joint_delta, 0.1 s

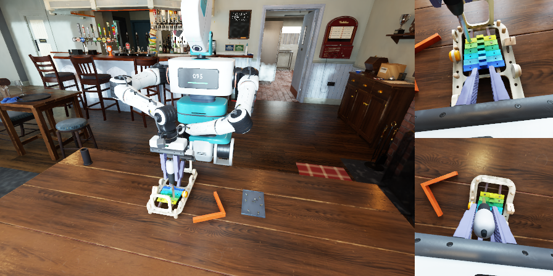R joints 88 10 -98 73 91 -81 64, 509 -20 157, 0 0 -100, -1 -100 0, 34. L joints 68 0 -115 101 25 -88 -63, 420 -46 44, 64 0 -77, 0 -100 0, 25. Torso joints 407. Base. Camera 1101 245 644, -88 -18 -45, -20 98 1

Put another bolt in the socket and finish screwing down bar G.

R500501500503500500502490 L499501499498500504500500
